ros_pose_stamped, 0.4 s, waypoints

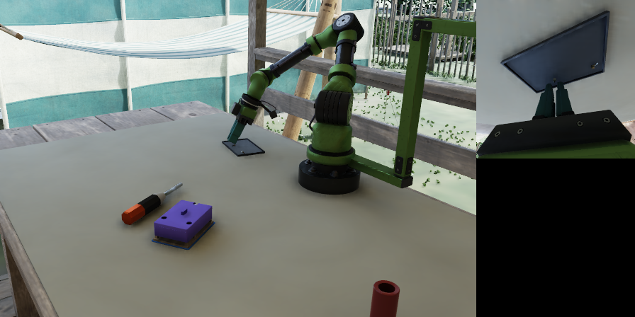R 61 -396 31, 39 -18 -90, 42 91 1, 10. Camera 923 906 548, -53 -77 -35, -83 56 1
pose: {position: {x: 0.0613, y: -0.3962, z: 0.0314}, orientation: {x: 0.211, y: 0.952, z: -0.045, w: 0.217}}
gripper: {position: 0.0097}

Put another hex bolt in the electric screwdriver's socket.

pose: {position: {x: 0.0628, y: -0.3963, z: 0.0303}, orientation: {x: 0.207, y: 0.953, z: -0.044, w: 0.217}}
gripper: {position: 0.0099}
